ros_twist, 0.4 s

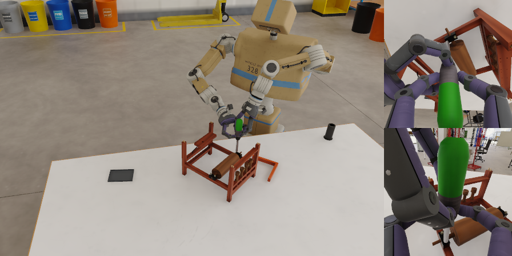R 574 85 190, 53 81 -25, 83 -55 0, 23, tips 0 -19 129, 0 20 129. L 567 77 212, 34 -22 -92, 55 83 0, 23, tips 0 21 145, 0 -19 145. Base. Camera 1643 503 1006, -70 -44 -56, -54 84 1

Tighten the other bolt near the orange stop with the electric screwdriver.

right_twist: {linear: {x: 0.000, y: -0.001, z: -0.007}, angular: {x: 0.00, y: 0.00, z: 0.00}}
right_gripper: {position: 0.009}
right_thumb: {thumb_x: 0.000, thumb_y: 0.000, thumb_z: 0.000}
right_index: {index_x: 0.000, index_y: 0.000, index_z: 0.000}
left_twist: {linear: {x: 0.001, y: -0.001, z: -0.010}, angular: {x: 0.00, y: 0.00, z: 0.00}}
left_gripper: {position: 0.008}
left_thumb: {thumb_x: 0.000, thumb_y: 0.000, thumb_z: 0.000}
left_index: {index_x: 0.000, index_y: 0.000, index_z: 0.000}
cmd_vel: {linear: {x: 0.000, y: 0.000}, angular: {z: 0.000}}
